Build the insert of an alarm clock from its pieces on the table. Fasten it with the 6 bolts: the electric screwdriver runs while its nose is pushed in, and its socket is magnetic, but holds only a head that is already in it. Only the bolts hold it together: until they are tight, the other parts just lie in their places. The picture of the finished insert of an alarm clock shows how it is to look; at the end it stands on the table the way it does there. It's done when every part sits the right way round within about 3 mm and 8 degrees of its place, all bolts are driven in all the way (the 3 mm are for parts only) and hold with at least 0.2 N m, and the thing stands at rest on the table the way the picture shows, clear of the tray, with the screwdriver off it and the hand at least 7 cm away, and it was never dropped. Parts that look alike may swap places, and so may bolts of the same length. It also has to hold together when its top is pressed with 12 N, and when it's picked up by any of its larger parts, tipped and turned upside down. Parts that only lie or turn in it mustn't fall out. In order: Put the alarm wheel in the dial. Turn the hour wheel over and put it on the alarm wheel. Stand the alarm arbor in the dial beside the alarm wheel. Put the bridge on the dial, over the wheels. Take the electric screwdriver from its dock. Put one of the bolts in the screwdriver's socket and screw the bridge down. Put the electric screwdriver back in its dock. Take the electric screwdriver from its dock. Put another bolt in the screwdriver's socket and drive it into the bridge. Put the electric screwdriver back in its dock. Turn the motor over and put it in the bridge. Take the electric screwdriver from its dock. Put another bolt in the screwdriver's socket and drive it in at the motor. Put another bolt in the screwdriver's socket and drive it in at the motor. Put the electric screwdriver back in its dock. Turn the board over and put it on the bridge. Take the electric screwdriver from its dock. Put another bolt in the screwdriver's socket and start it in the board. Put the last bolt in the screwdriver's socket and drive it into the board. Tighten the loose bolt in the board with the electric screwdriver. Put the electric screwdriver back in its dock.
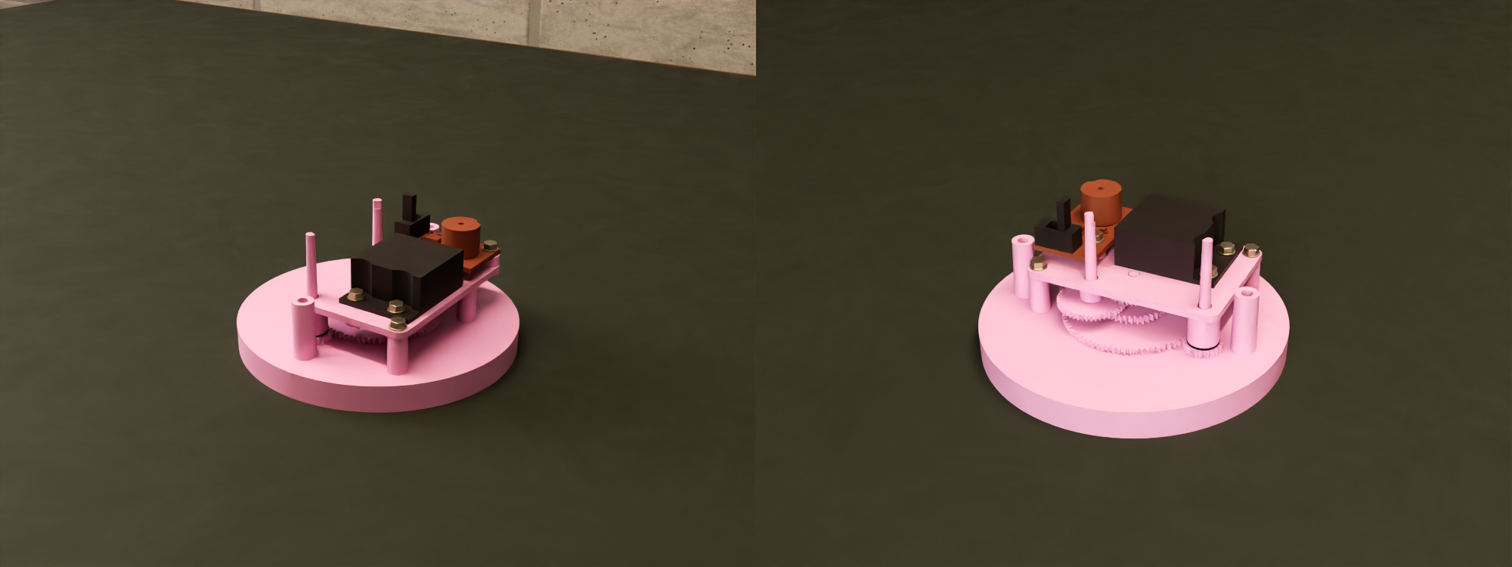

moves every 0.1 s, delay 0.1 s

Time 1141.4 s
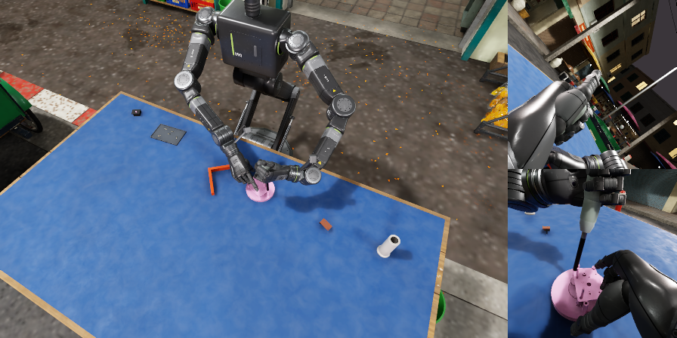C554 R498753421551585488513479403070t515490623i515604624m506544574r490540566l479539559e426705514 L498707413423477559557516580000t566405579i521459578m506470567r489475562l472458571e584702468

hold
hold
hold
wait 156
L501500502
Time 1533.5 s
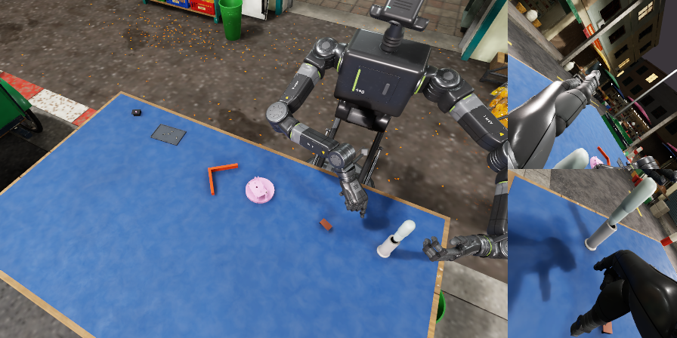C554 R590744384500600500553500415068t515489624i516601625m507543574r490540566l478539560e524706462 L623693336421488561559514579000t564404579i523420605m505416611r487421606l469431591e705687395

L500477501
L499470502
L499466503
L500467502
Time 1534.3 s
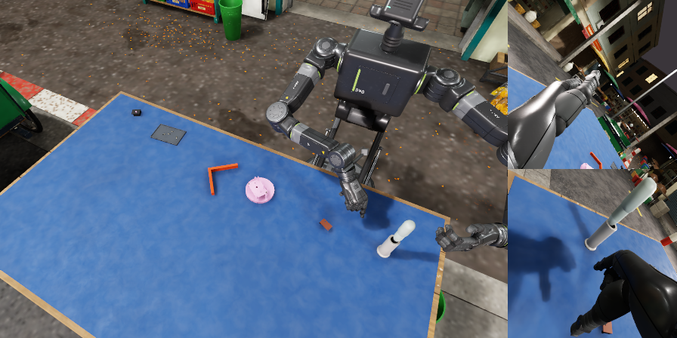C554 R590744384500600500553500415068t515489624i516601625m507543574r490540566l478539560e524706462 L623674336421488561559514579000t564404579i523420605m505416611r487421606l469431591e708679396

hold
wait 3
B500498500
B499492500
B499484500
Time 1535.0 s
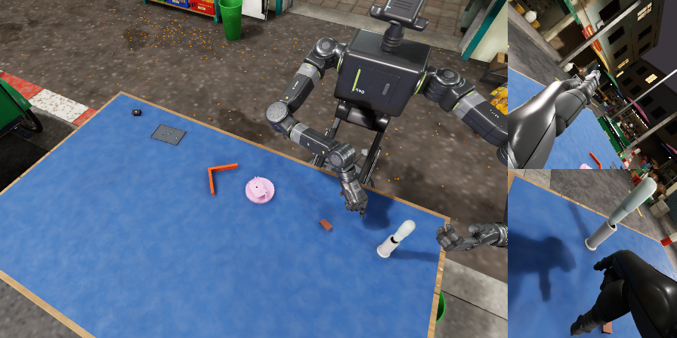C554 R589744384500600500553500415068t515489624i516601625m507543574r490540566l478539560e523706463 L622674337421488561559514579000t564404579i523420605m505416611r487421606l469431591e707679397

B498477500
B498469501
B497462501
R500499501 B497455501
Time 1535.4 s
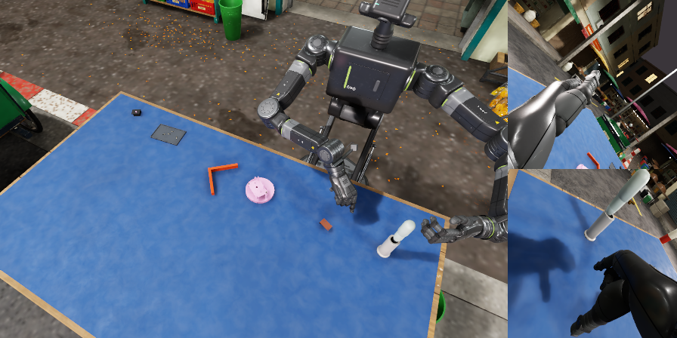C554 R578744392500600500553500415068t515489624i516601625m507543574r490540566l478539560e512706470 L611674344421488560559514580000t564404579i523420605m505416611r487421606l469431591e696679404

B497450501
B496446501
B495441501
B495437501
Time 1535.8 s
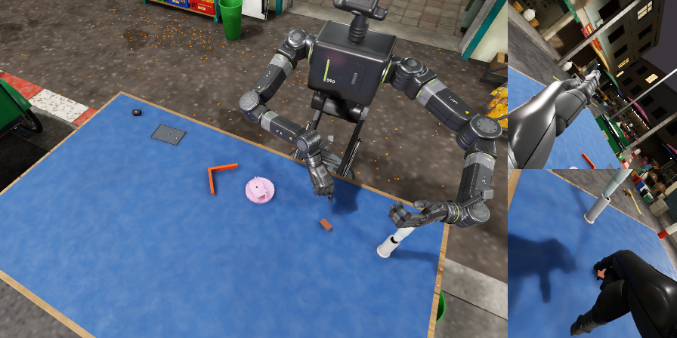C554 R558744404500600500553500415068t515489624i516601625m507543574r490540566l478539560e492706483 L591674357421488560559514580000t564404579i523420605m505416611r487421606l469431591e676679417

B496434501
B496431501
B495430502
B495430502
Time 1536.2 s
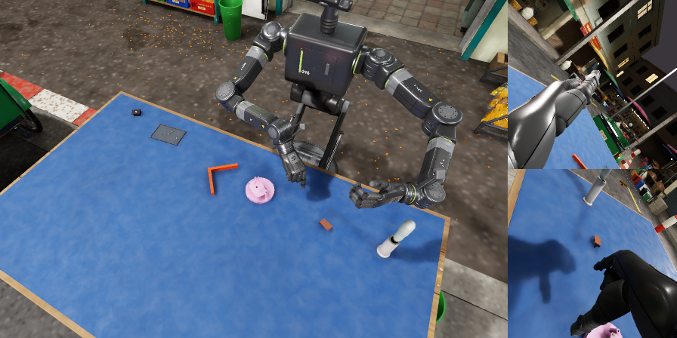C554 R533744420500600500554500416068t515489624i516601625m507543574r490540566l478539560e466706498 L566674373421488560558514580000t564404579i523420605m505416611r487421606l469431591e650679433

B495431501
B495432501
B495434501
B495438501
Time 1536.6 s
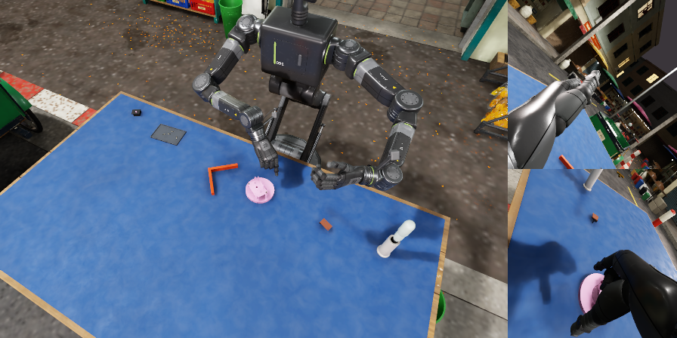C554 R508744436500600499554499416068t515489624i516601625m507543574r490540566l478539560e441706513 L541674389421488560558514580000t564404579i523420605m505416611r487421606l469431591e625679449

B496441501
B496446501
B497452501
B497458501
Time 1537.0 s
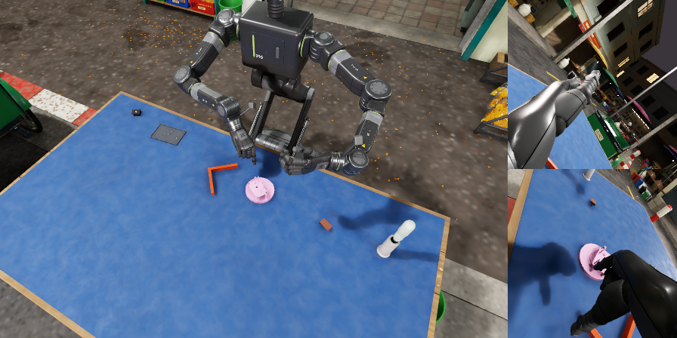C554 R487744448500600499554499416068t515489624i516601625m507543574r490540566l478539560e420706525 L520674401420489559558514580000t564404579i523420605m505416611r487421606l469431591e605679462

B497465501
B498473501
B499479500
B499486500
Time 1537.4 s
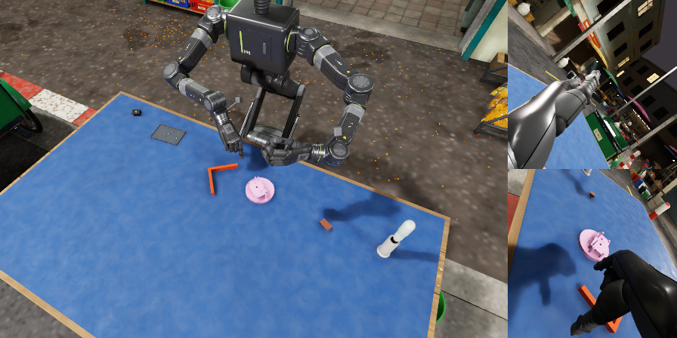C554 R476744455500600499555499416068t515489624i516601625m507543574r490540566l478539560e409706532 L510674408420488559558514580000t564404579i523420605m505416611r487421606l469431591e594679469

hold
hold
hold
hold
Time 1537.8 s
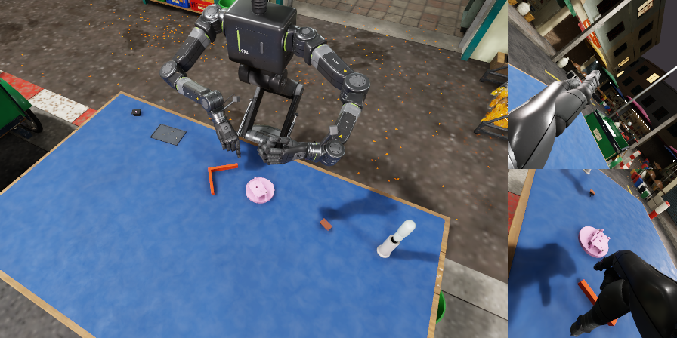C554 R476744456500600500555500416068t515489624i516601625m507543574r490540566l478539560e408706533 L509674408420488559558514581000t564404579i523420605m505416611r487421606l469431591e593679470

hold
hold
hold
hold
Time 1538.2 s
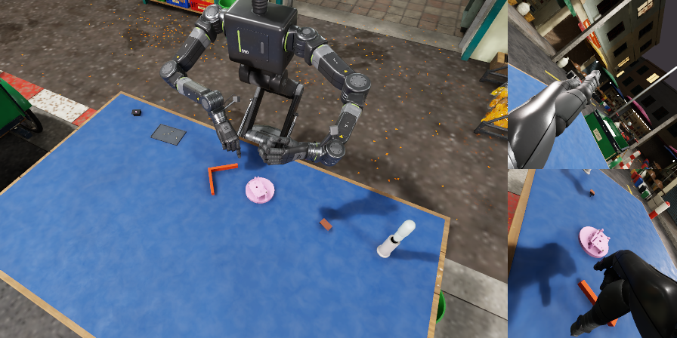C554 R475744456500600499555499416068t515489624i516601625m507543574r490540566l478539560e408706533 L509674409420488559558514580000t564404579i523420605m505416611r487421606l469431591e593679470

hold
hold
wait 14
Ri500504499
Rt500499500
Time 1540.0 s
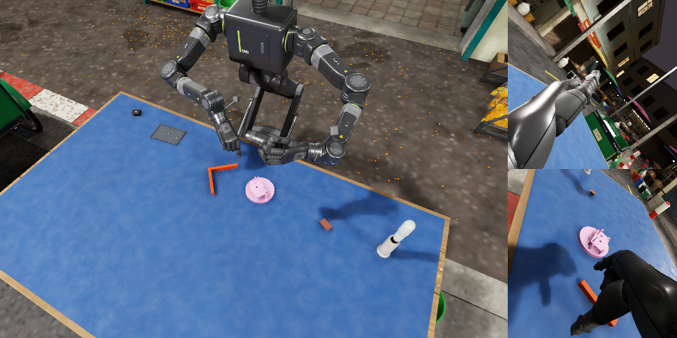C554 R475744456500600499555500416068t515489624i516601625m507543574r490540566l478539560e408706533 L509674409420488559558514580000t564404579i523420605m505416611r487421606l469431591e593679470

Rt500498500i500504499
hold
hold
hold
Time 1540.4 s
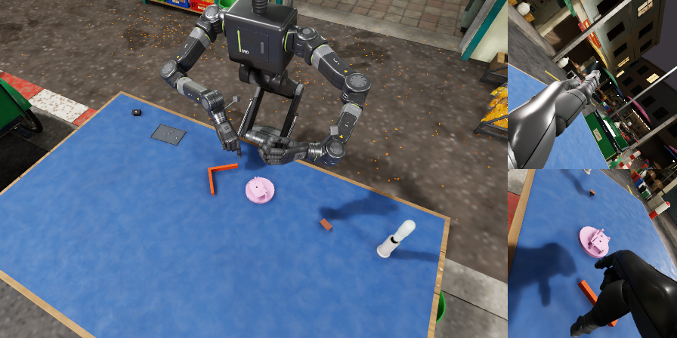C554 R475744456500600499555500416070t515488623i516604624m507543574r490540566l478539560e408706533 L509674409420488559558514580000t564404579i523420605m505416611r487421606l469431591e593679470

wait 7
Rt500502501i500499500
R496499504t500512502i500494501
R491499507500501500500t500517502i500489501
R482499512500502500500i500491500
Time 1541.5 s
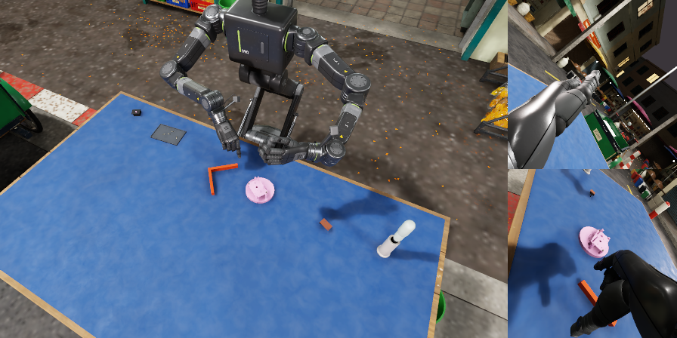C554 R474744457500600500554500416056t515498625i516596627m507543574r490540566l478539560e407706534 L509674409420488559558514580000t564404579i523420605m505416611r487421606l469431591e593679470

R474499517500503500500t500510500
R464498522500505500500t500509499i500493499
R457498524500505500500t500509499i500490499
R455499526500505500500t499503500i499490500
